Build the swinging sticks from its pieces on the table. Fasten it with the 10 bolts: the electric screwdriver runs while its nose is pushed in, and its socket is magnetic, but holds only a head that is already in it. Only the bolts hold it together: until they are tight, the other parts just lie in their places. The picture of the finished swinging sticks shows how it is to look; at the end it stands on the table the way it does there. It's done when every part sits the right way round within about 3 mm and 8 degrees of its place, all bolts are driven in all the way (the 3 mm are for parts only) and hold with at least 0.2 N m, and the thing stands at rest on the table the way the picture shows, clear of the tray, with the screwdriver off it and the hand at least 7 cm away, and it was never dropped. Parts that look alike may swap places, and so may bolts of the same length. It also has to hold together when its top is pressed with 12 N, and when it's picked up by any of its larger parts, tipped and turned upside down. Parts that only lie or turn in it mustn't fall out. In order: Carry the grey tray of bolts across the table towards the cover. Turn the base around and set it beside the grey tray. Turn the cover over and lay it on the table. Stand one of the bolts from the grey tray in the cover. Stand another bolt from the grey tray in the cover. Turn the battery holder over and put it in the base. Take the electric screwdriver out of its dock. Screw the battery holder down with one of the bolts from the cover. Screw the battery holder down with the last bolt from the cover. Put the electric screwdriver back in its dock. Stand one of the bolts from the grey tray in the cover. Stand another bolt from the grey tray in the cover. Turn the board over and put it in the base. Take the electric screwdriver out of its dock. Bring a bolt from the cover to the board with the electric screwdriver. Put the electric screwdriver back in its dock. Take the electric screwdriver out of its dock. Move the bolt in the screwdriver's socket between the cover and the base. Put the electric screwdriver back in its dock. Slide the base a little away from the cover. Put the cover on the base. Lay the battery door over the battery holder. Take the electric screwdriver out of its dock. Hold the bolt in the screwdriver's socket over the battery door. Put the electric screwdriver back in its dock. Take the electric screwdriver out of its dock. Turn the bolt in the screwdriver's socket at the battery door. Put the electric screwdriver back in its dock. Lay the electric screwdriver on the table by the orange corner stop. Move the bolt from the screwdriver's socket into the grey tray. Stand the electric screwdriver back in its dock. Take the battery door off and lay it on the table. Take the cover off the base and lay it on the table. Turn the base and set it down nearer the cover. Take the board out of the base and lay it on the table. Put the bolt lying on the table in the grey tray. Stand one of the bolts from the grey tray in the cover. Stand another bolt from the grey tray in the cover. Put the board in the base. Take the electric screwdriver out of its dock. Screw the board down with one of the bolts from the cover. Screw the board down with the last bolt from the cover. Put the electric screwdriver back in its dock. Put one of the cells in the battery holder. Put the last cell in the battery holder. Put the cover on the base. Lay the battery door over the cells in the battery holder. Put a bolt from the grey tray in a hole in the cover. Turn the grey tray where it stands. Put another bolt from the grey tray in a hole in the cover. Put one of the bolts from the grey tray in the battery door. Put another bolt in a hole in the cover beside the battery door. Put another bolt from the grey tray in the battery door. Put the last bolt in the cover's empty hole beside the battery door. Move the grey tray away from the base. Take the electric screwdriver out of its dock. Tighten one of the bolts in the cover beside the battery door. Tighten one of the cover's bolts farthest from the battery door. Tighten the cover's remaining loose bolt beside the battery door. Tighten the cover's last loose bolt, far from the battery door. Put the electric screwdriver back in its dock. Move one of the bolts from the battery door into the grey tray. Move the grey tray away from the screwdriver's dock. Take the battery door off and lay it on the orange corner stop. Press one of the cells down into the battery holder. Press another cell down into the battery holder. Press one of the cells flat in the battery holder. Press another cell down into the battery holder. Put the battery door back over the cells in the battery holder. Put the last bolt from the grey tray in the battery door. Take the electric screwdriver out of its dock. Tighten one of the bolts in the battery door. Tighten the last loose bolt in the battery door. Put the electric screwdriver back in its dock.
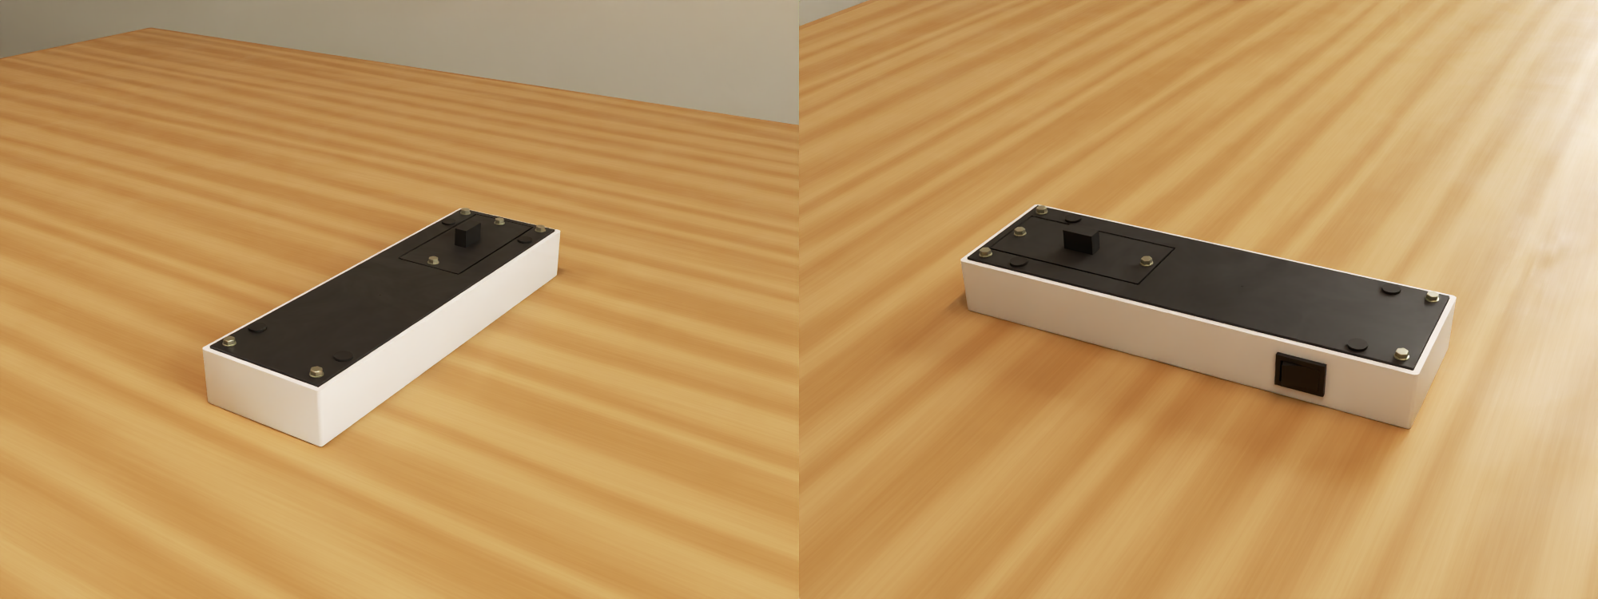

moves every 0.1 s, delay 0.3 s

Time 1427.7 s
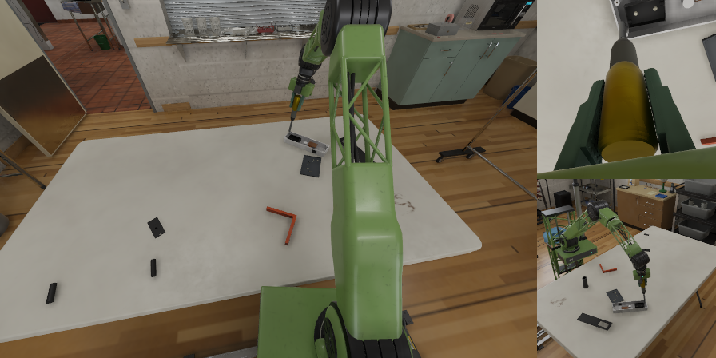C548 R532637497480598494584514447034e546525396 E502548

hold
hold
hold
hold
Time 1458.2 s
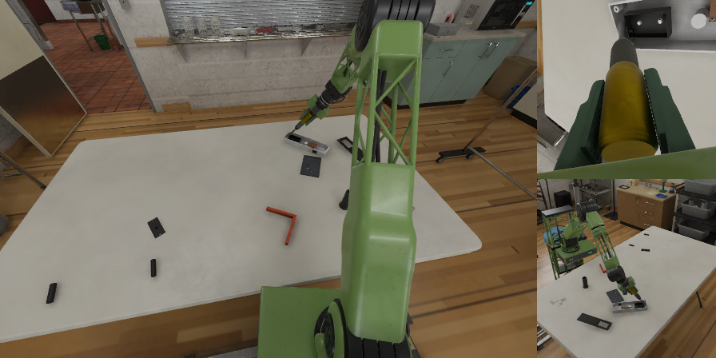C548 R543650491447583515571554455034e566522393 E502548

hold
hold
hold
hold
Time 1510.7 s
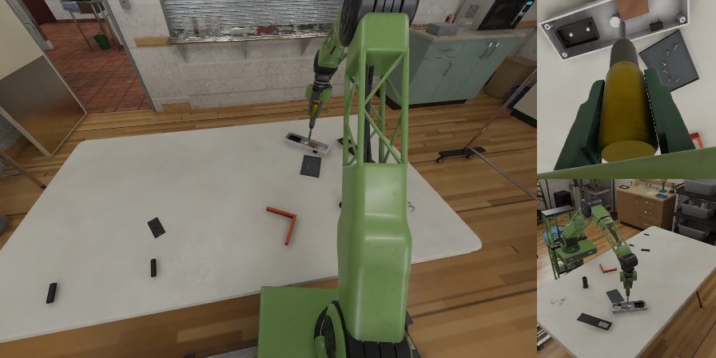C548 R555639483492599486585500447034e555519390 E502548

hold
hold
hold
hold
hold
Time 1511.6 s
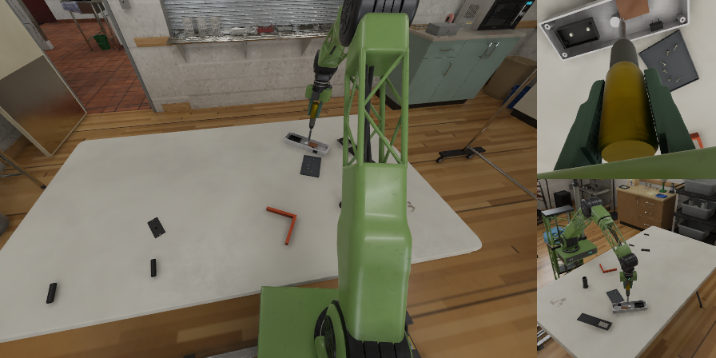C548 R555639483492599486585500447034e555519390 E502548

hold
hold
hold
hold
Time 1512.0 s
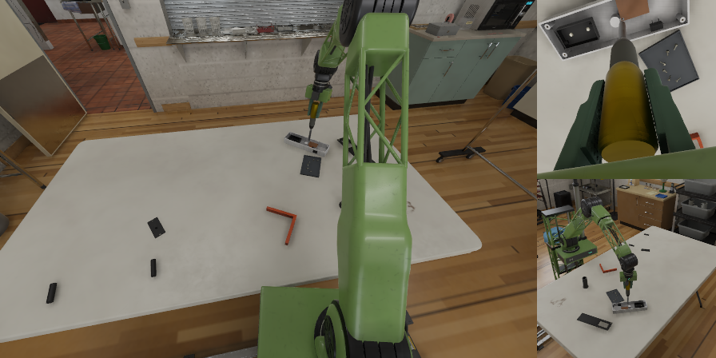C548 R555639483492599486585500447034e555519390 E502548

hold
hold
hold
hold
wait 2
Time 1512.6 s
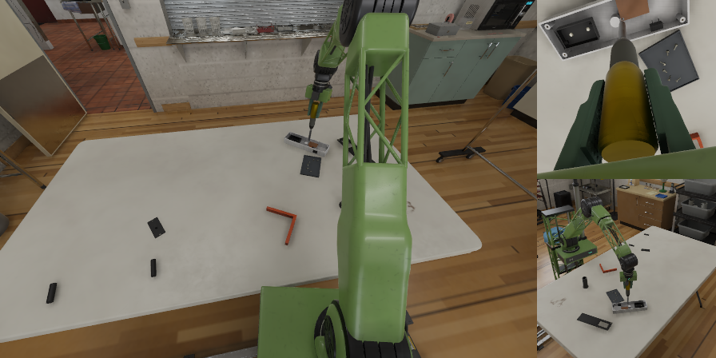C548 R555639483492599486585500447034e555519390 E502548

hold
hold
hold
hold
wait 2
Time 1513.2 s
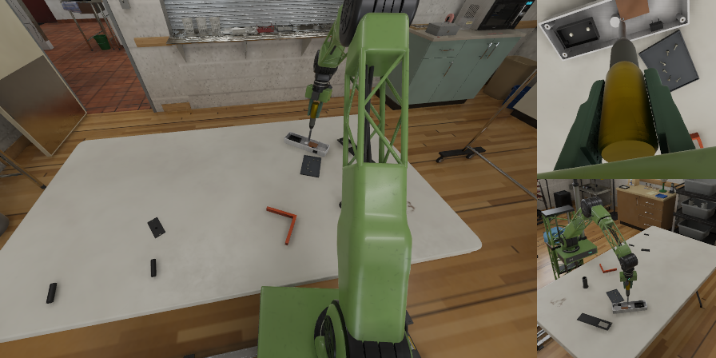C548 R555639483492599486585500447034e555519390 E502548

hold
hold
hold
hold
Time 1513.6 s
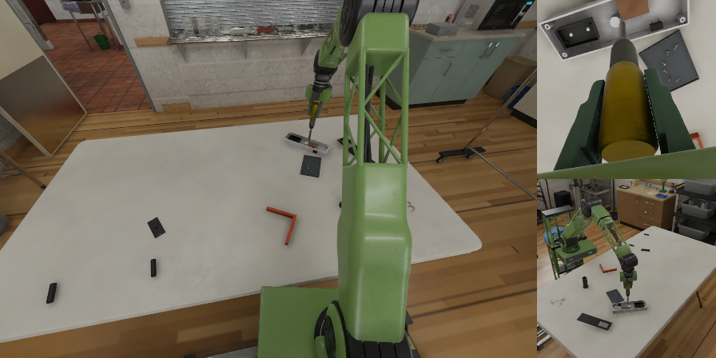C548 R555639483492599486585500447034e555519390 E502548

hold
hold
hold
hold
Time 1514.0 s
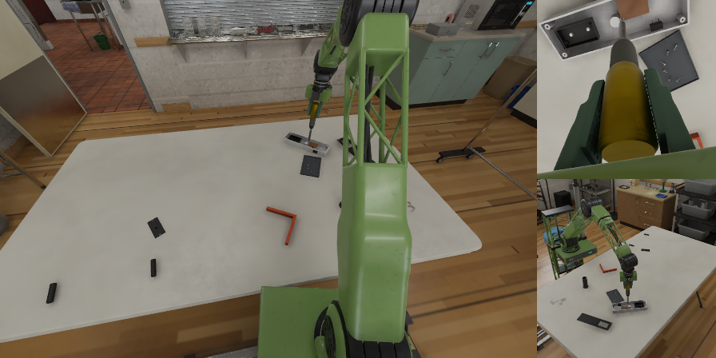C548 R555639483492599486585500447034e555519390 E502548

hold
hold
hold
hold
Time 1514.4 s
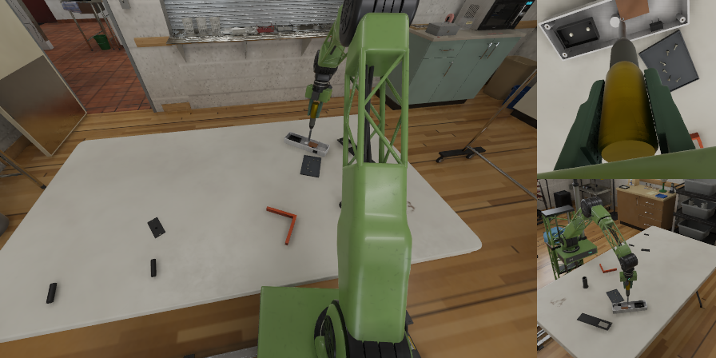C548 R555639483492599486585500447034e555519390 E502548

hold
hold
hold
hold
hold
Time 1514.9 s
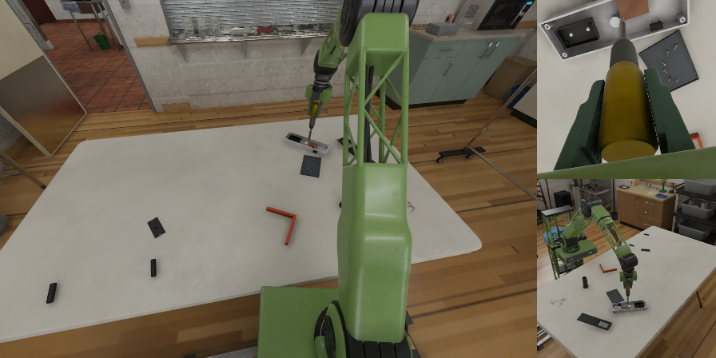C548 R555639483492599486585500447034e555519390 E502548

hold
hold
hold
hold
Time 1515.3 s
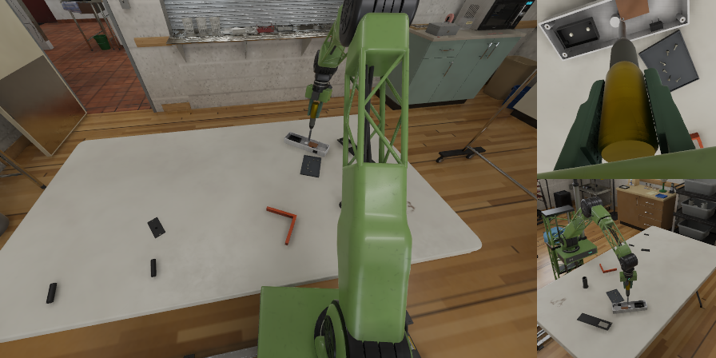C548 R555639483492599486585500447034e555519390 E502548

hold
hold
R501502499
R502507498
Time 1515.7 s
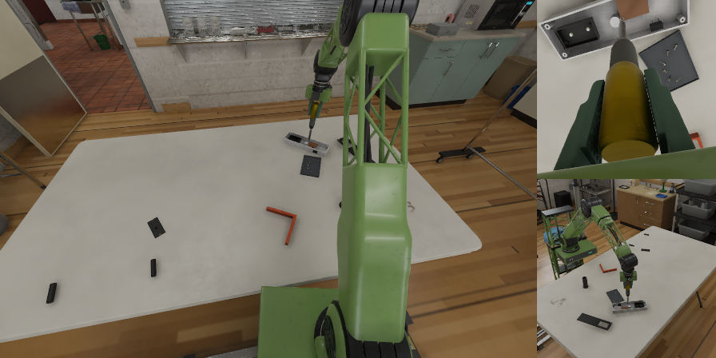C548 R555639483492599486585500447034e555519390 E502548

R502509498
R502508499
R502504500
R501502501
